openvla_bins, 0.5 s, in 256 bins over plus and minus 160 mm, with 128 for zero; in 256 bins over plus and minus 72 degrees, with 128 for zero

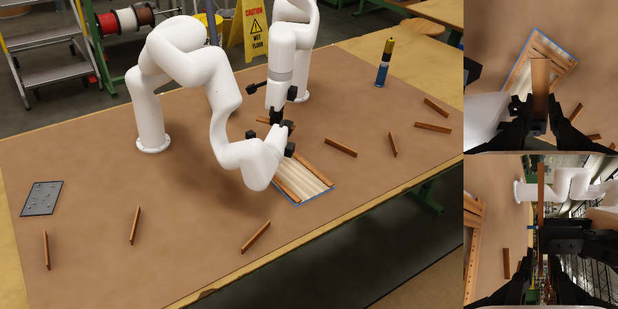R 177 -83 1279, 42 -58 70, 0 -77 -63, 22. L 146 -123 1289, 0 77 63, 42 -58 70, 24. Camera 900, -1 -77 -64

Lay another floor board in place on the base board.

115 149 104 126 128 127 80 128 128 128 128 128 128 52
